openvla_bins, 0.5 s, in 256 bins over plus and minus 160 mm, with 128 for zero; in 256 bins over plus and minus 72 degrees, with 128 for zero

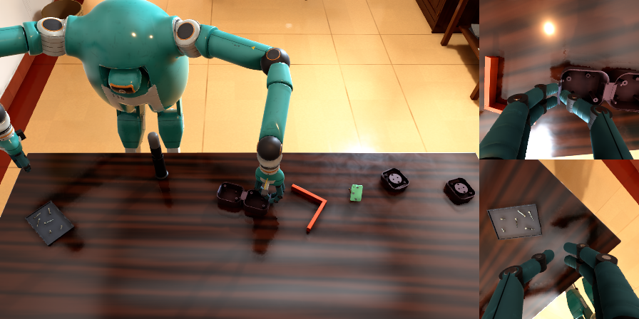R -693 19 1300, 0 64 77, -68 -56 46, 14, tips 0 -16 145, 12 15 146, -12 15 147. L 100 123 1332, 6 66 75, -95 -19 24, 0, tips 0 9 145, 12 -8 146, -12 -8 147. Base. Camera 1935, 1 -64 -77

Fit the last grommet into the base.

128 128 128 128 128 128 28 128 128 128 128 128 128 128 128 128 127 133 133 125 130 128 0 128 128 128 128 128 128 128 128 128 128 128 128
